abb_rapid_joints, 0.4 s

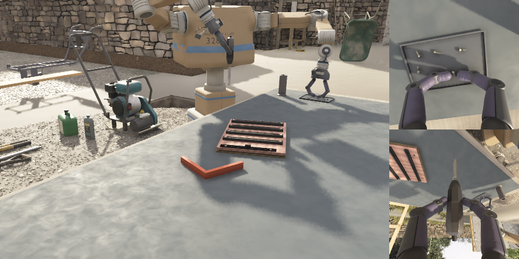R joints 112 44 -81 107 -71 16 13, 449 -154 1027, 28 50 -82, -86 50 0, 22, tips 0 -18 145, 0 21 145. L joints 100 58 -118 95 -58 8 150, 405 379 762, 8 -19 -98, -92 -39 0, 10, tips 0 14 129, 0 -13 130. Torso joints 415. Base. Camera 1783 -871 1196, -87 37 -33, 39 92 0
T_ROB_R: MoveAbsJ [112.3,43.8,-81.4,107.1,-71.1,15.5,13.0], vmax, fine, tool0;
T_ROB_R: g_MoveTo 22.4;
T_ROB_R: Set_thumb [0.0,-18.5,145.4];
T_ROB_R: Set_index [0.0,20.6,145.5];
T_ROB_L: MoveAbsJ [99.8,58.3,-117.7,95.5,-57.5,7.6,150.4], vmax, fine, tool0;
T_ROB_L: g_MoveTo 9.6;
T_ROB_L: Set_thumb [0.0,13.5,129.4];
T_ROB_L: Set_index [0.0,-12.7,130.1];
Set_torso [415.1];
Set_base [0.0,0.0,0.0];

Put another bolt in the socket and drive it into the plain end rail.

T_ROB_R: MoveAbsJ [112.4,43.8,-81.4,106.9,-71.1,15.6,13.0], vmax, fine, tool0;
T_ROB_R: g_MoveTo 7.1;
T_ROB_R: Set_thumb [0.0,14.3,126.6];
T_ROB_R: Set_index [0.0,-23.9,118.4];
T_ROB_L: MoveAbsJ [99.6,58.1,-117.7,95.2,-57.3,7.6,150.3], vmax, fine, tool0;
T_ROB_L: g_MoveTo 1.4;
T_ROB_L: Set_thumb [0.0,9.1,130.4];
T_ROB_L: Set_index [0.0,-8.7,131.1];
